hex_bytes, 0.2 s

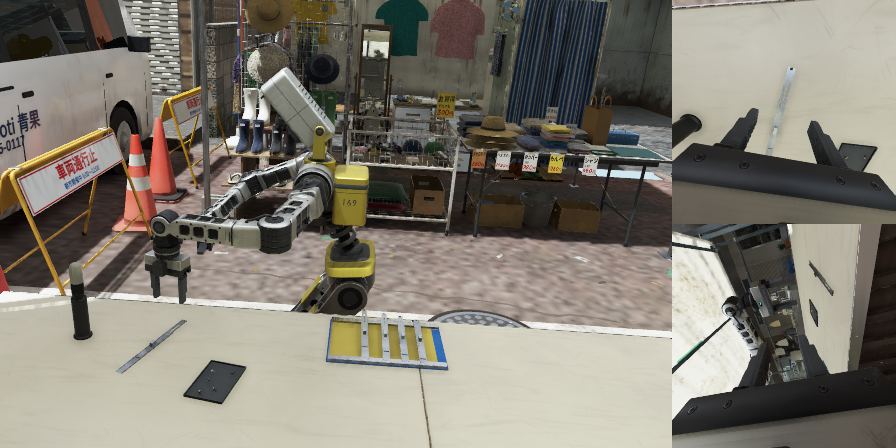R -390 698 1660, 8 0 -100, 1 100 0, 40. L -413 736 1382, 0 100 0, 94 0 -33, 70. Base. Camera 1608, 2 34 94, 100 -5 0

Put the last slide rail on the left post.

800800800800800800A337957FC880800800800940800800800
